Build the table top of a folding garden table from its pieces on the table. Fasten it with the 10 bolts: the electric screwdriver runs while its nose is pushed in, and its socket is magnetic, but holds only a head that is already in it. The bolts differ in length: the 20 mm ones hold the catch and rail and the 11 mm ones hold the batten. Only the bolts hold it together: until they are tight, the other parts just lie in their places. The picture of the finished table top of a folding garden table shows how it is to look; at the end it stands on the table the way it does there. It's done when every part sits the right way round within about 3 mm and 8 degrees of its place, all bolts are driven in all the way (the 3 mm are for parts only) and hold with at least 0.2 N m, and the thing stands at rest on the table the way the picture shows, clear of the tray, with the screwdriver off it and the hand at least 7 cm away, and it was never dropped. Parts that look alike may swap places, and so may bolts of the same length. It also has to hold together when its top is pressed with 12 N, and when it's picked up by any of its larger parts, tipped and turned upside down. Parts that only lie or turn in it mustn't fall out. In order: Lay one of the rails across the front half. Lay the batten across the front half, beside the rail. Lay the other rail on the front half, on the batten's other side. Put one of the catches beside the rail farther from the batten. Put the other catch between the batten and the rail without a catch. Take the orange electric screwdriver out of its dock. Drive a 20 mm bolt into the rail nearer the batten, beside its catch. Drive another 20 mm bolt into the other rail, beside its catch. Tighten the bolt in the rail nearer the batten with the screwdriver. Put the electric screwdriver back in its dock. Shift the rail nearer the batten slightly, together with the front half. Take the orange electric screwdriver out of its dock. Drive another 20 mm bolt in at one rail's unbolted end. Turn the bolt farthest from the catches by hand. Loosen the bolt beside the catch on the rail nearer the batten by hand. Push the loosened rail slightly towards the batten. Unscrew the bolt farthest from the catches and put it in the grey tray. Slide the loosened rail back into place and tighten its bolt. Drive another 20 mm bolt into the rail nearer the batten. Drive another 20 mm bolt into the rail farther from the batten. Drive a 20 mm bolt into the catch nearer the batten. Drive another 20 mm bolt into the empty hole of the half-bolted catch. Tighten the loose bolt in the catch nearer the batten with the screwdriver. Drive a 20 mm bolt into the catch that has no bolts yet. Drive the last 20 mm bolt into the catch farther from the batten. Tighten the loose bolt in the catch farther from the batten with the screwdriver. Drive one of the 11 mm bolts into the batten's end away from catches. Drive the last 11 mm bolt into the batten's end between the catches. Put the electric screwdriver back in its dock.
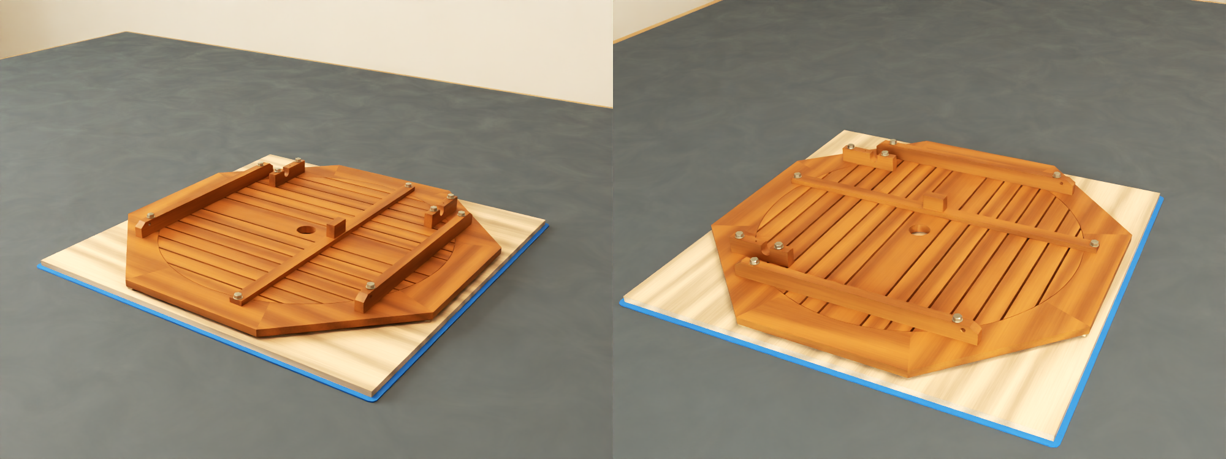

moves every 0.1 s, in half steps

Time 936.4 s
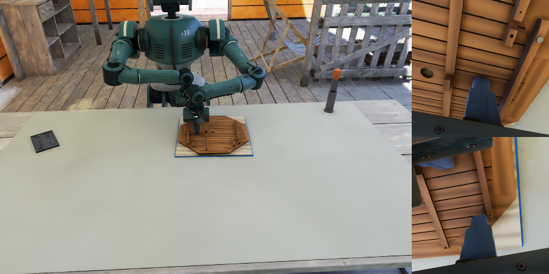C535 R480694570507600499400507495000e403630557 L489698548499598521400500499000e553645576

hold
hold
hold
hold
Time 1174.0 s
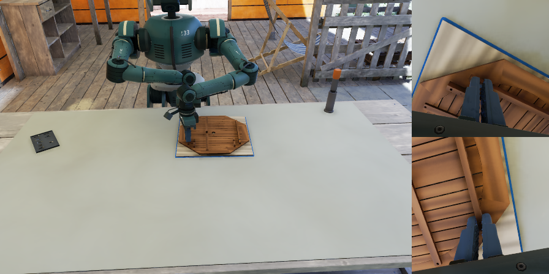C535 R478698568501599486400501500007e408626557 L478695528500600500473500596004e544636569

hold
hold
hold
hold
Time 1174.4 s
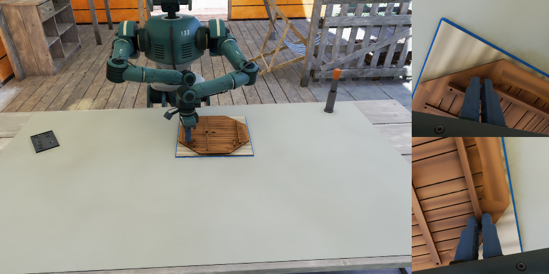C535 R478698568501599486400501500007e408626557 L478695528500600500473500596004e544636569

hold
hold
hold
hold
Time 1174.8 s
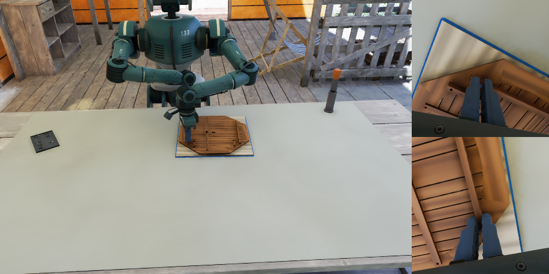C535 R478698568501599486400501500007e408626557 L478695528500600500473500596004e544636569

hold
hold
hold
hold
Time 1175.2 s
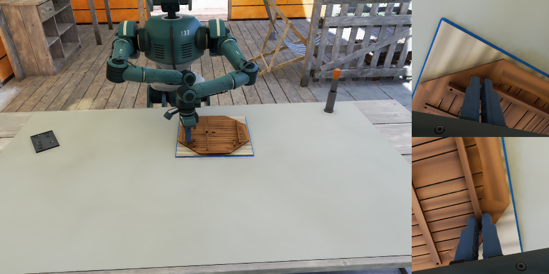C535 R478698568501599486400501500007e408626557 L478695528500600500473500596004e544636569

hold
hold
hold
R498504496500502502514 L506512504502500498514
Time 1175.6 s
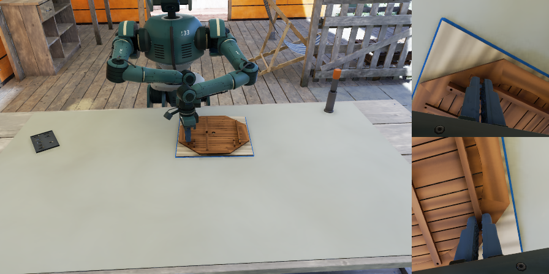C535 R478698568501599486400501500007e408626557 L478695528500600500473500596004e544636569

R498504496500502502513 L506512504502500498509
L506512504
R500502502 L504508506
L504506504
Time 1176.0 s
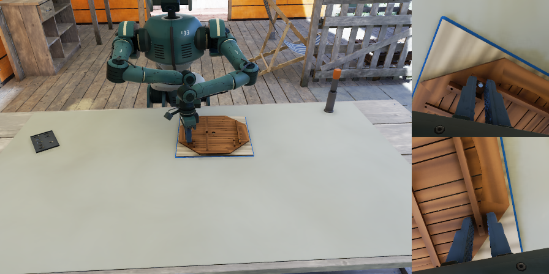C535 R478698568500599486400500501020e408626557 L479695528500600501473499596013e544636569

R502498502
L502504502
R500492500 L502500502
R498482500 L502492502
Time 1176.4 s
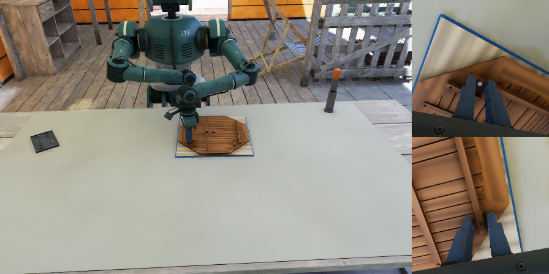C535 R478697568500599486400500501020e408626557 L479695529501600501473499596013e544636569

R498470502 L500480500
R500460506 L498466500
R499456512 L500456500
R497456516 L500452498
